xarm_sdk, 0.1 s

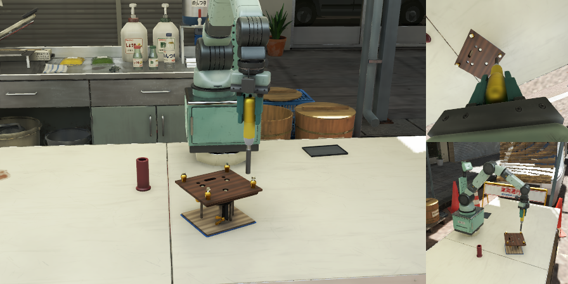R 522 13 304, 1 0 -100, 33 94 0, 34. Camera 1838 -210 707, -94 9 -33, 9 100 1
arm.set_servo_cartesian([522.2, 12.7, 304.5, -179.9, 0.6, 160.8])
arm.set_gripper_position(311)

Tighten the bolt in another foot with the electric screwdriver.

arm.set_servo_cartesian([522.5, 17.6, 304.0, -179.9, 0.6, 160.9])
arm.set_gripper_position(1)
